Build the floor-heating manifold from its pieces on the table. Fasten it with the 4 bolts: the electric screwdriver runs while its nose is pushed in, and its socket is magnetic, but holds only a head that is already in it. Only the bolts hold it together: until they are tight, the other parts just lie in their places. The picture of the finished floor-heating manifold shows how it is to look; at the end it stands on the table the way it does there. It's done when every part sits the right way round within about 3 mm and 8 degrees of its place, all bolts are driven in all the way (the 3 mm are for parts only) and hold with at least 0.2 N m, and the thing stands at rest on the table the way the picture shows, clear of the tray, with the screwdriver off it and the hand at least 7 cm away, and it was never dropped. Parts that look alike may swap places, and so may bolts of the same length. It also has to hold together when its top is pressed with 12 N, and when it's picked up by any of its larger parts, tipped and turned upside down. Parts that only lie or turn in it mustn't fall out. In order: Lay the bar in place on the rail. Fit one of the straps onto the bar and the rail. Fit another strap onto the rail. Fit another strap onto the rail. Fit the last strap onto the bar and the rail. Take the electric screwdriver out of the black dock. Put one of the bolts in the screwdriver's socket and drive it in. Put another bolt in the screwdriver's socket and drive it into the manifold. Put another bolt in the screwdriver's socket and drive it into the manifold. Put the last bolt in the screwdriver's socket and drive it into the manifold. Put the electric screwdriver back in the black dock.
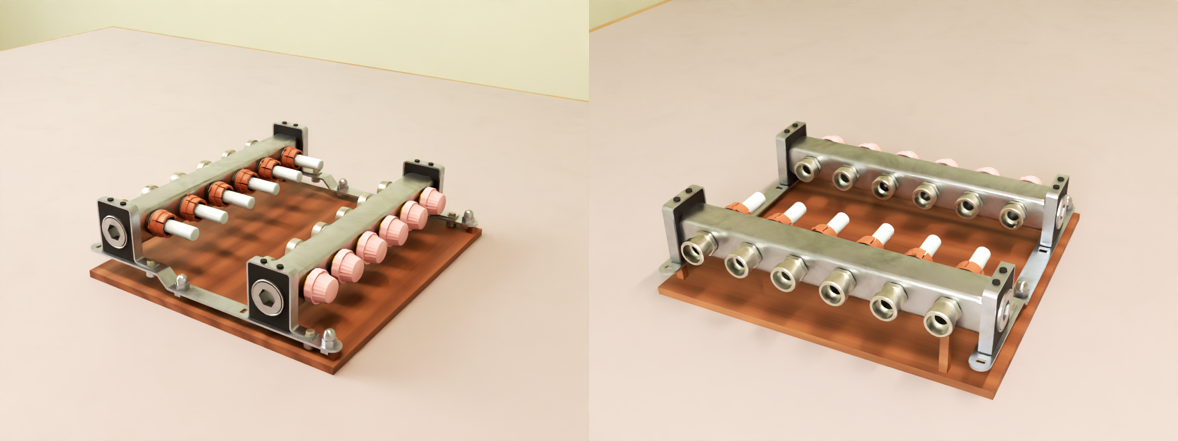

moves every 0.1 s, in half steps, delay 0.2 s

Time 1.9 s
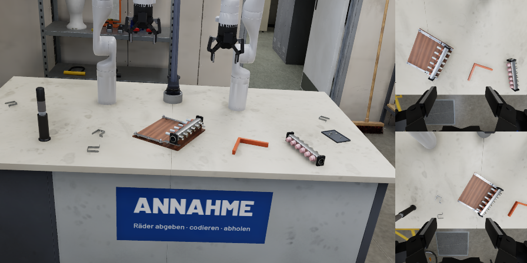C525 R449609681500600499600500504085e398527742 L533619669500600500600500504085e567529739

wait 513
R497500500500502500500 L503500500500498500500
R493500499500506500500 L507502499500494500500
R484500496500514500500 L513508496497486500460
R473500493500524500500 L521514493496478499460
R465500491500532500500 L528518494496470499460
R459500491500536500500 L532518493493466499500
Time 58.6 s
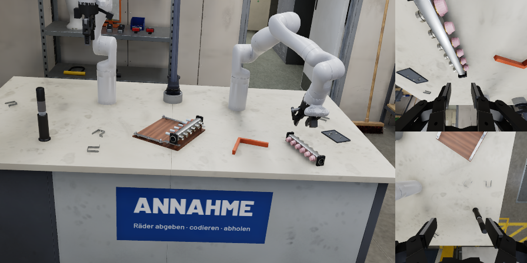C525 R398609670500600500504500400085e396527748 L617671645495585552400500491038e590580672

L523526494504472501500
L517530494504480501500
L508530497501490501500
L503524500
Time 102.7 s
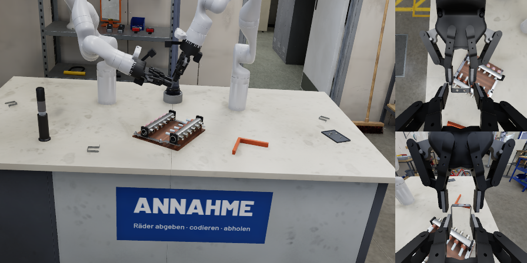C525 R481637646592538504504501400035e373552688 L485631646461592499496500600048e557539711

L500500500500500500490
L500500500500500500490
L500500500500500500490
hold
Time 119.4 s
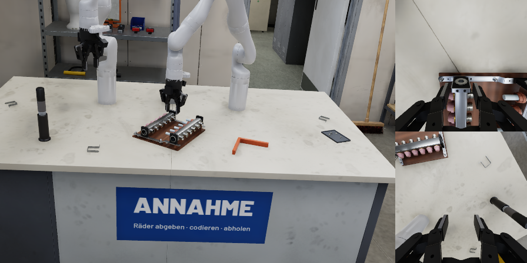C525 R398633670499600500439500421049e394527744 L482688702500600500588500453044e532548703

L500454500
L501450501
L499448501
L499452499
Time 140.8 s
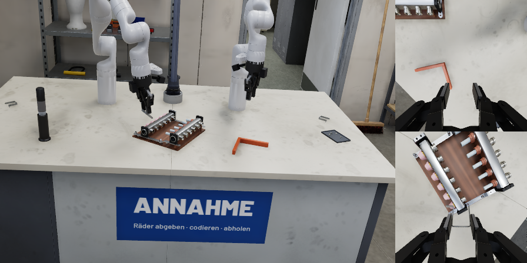C525 R459670655510599507555500416035e406544695 L565656677500600501547500588044e571529739

R581492546478478526500
R580494547476480524500
R580496547475480523500
R580500547475480523500
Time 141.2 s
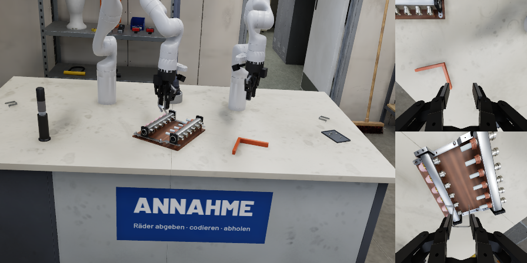C525 R478668666490599490568500427035e431544705 L565656677500600501547500588044e571529739

R580500547475480523500
R580504547473480522500
R580508550473480519500
R576514549473480519500
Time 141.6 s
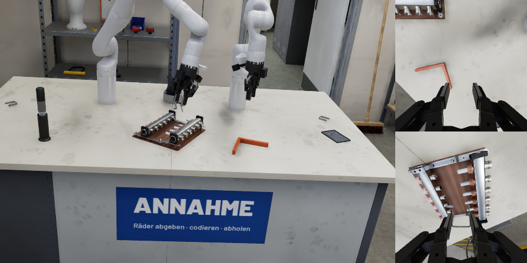C525 R492667674478594474577500436035e446548712 L565656677500600501547500588044e571529739

R571518544475480517500
R561524537478482514500
R543530525482488510500
R523534514489494506500
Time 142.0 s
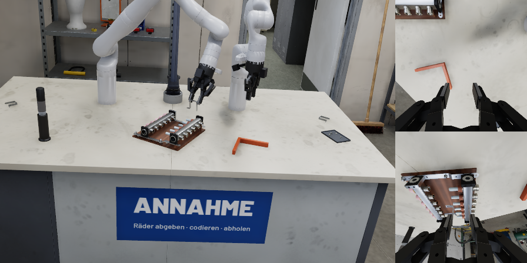C525 R508669684472584454585499447034e466557724 L565656677500600501547500588044e571529739

R510526504
R503516500
hold
hold
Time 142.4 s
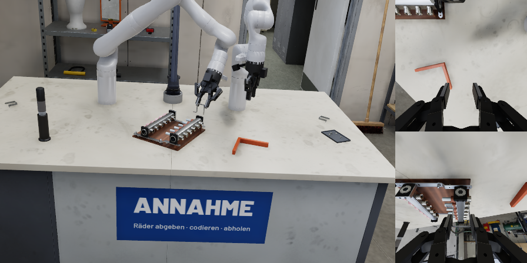C525 R515675687471578445588499452034e475565730 L565656677500600501547500588044e571529739

hold
hold
hold
hold
hold
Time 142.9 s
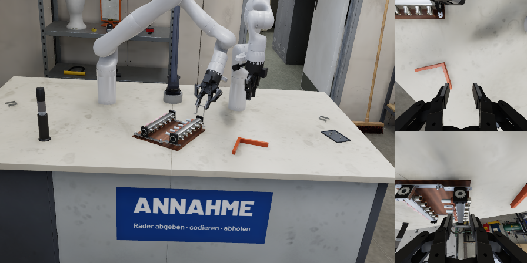C525 R514676687471578445588499452034e475565729 L565656677500600500547500588044e571529739

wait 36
R499500501
R499502501
R500506503
R500510503503498500500
R499512501
R497510500
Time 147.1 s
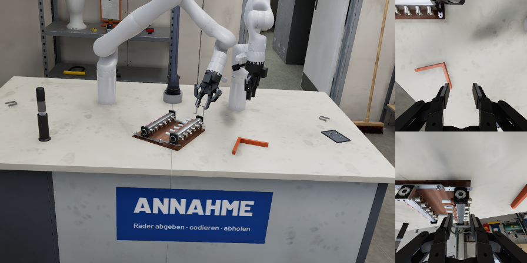C525 R514676687471578445588499452034e475565729 L565656677500600500547500588044e571529739

R499508501
R500506500
hold
hold
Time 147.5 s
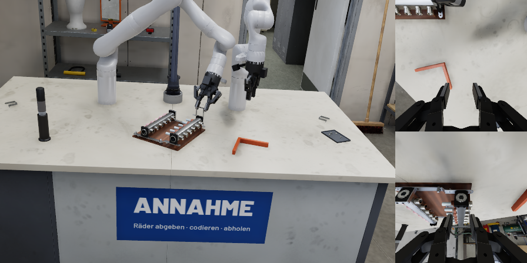C525 R514678688471579446588500453035e476565729 L565656677500600500547500588044e571529739

hold
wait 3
R500504500
R500512500
R497522500
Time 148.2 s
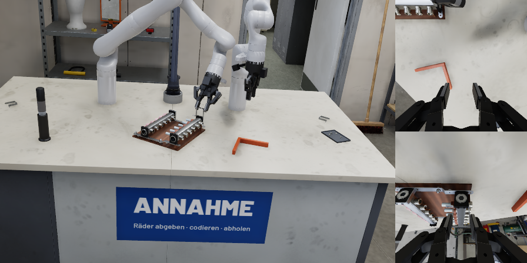C525 R514679688471579446588500453034e476566729 L565656677500600500547500588044e571529739

R497530497
R499530499
R497528500
R499520501
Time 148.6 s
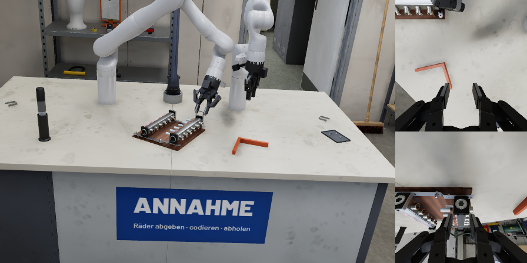C525 R514684687471579446588500453035e478568728 L565656677500600500547500588044e571529739

R499514501
R499510501
R500508500
hold
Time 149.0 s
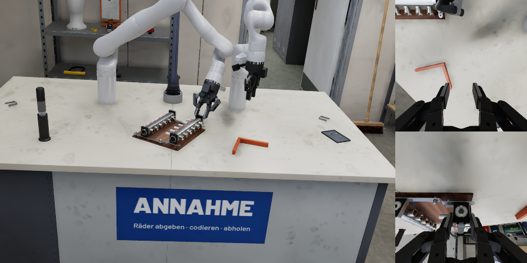C525 R514687687471579446588500453035e479570728 L565656677500600500547500588044e571529739

R499504501
R500502503
hold
R501502504
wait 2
R501502504
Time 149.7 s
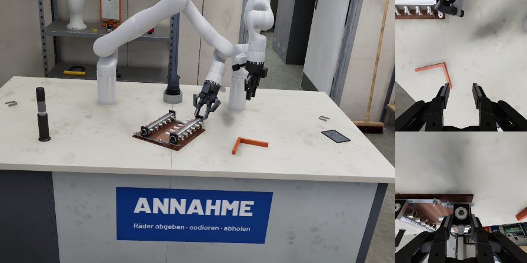C525 R514688688471579446588500453035e480571729 L565656677500600500547500588044e571529739

hold
R501500501
R500500500
hold
R499502499
R500504500
hold
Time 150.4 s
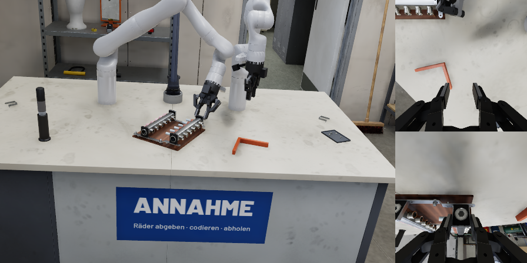C525 R514688688471579446588500453035e480571728 L565656677500600500547500588044e571529739

hold
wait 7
R500502500500500500515
R500502500500500500509
hold
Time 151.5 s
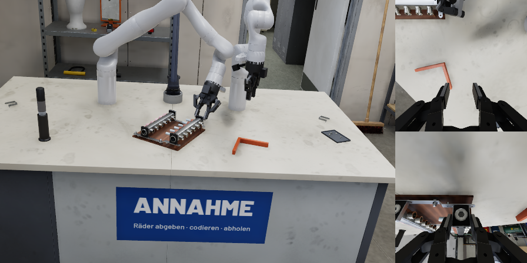C525 R514688688471579446588500453035e480571729 L565656677500600500547500588044e571529739

hold
hold
hold
R501498499
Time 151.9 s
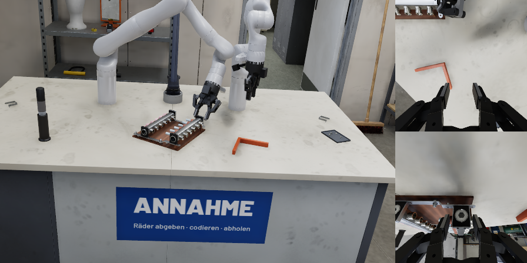C525 R514689688471579446588500453044e480571729 L565656677500600500547500588044e571529739

R500494500
R501488501
R503476506
R506464511
R507452513
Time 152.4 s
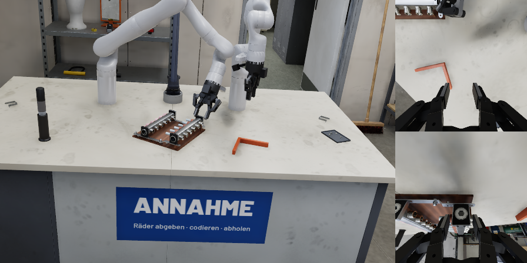C525 R514688688471579446588500453044e480570729 L565656677500600500547500588044e571529739

R506450511
R504452510
R506456511
R503468508
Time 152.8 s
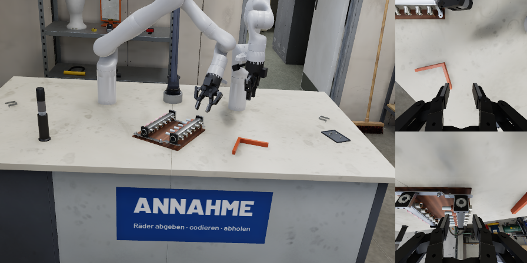C525 R515677690472579446588500453044e476565731 L565656677500600500547500588044e571529739

R501478504
hold
hold
hold
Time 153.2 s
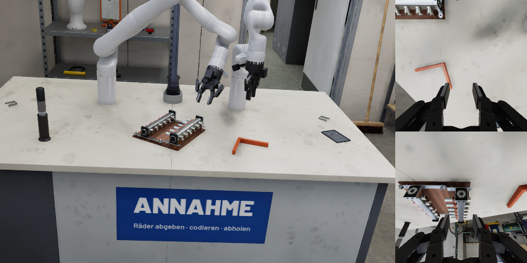C525 R516672692471579446588500453044e474563731 L565656677500600500547500588044e571529739

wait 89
L501500499
R499498499501504499500 L506500500500496500500
R496496496503508497504 L513502501500492500504
R489490492508516494500 L527506504500484500500
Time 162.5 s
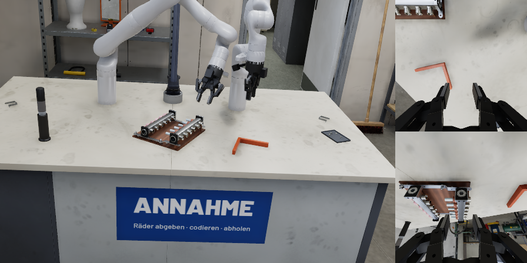C525 R516671692471579446588500453044e474563731 L565656677500600500547500588044e571529739

R479486490513522493500 L540508502500476500500
R474480486514528491500 L548512505500468500500
R474480486515530490500 L552514506500466500500
R474482486515532487500 L554514511500466500500
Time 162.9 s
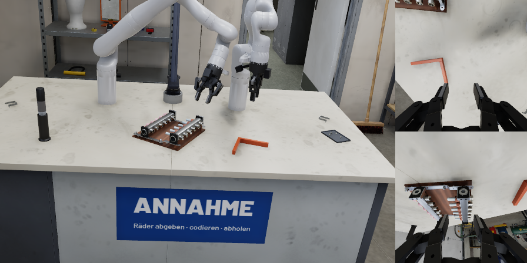C525 R514670690469582453583499444048e472562728 L571657677500600500537500593048e572529739

R473482485515532487500 L552512512499464499500
R474482486514532486500 L548512516500464500500
R476482485511532486500 L548512516500464500500
R474482486511530486500 L547512515500466500500
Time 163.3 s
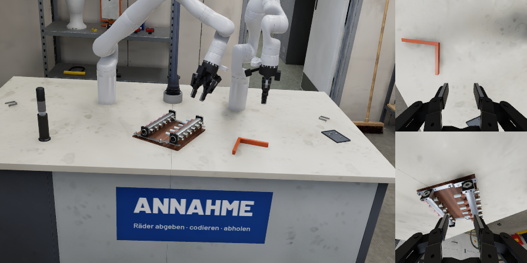C525 R508666688468589469568500427048e465557720 L582660679500600500512500599048e574530739

R474484486511530486500 L548512514500466500500
R476482485510532484500 L548512516500466500500
R477482486510532484500 L548514516499464499500
R476482485508530483500 L547514518499464499500
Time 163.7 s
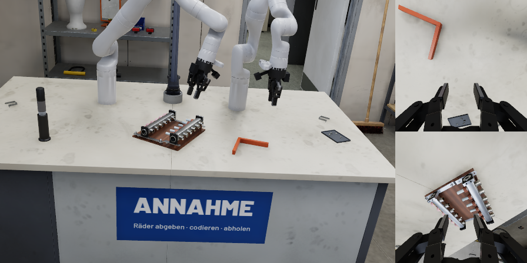C525 R503662685472595483550499414048e456553715 L592662682499600500487500599048e576530738

R476480485507530482500 L548512519500466500500
R477480483507530482500 L545512519500466500500
R477480483505530483500e451472505 L545512519500464500500
R476480482504532482500 L544514521501464499500
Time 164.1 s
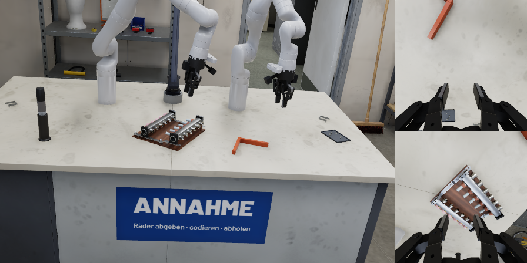C525 R498658682483598495527499404048e442546712 L603665686499600500459500591048e579531736

R477480483503532480500 L544512521501466499500
R474480481501532482500 L544512521500466500500
R477482483501530482500 L546512522499466499500
R480480483500530480500 L544514524500466500500
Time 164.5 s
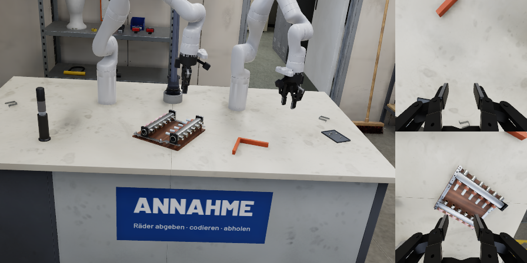C525 R493654678494600499507499400048e435541714 L611668690499600500439499579048e582532735

R477480483498530482500 L541512524500464500500
R476480485497530483500 L544512524500464500500
R474480483497530483500 L546512525499466499500
R474480483496530482500 L547514526500466500500
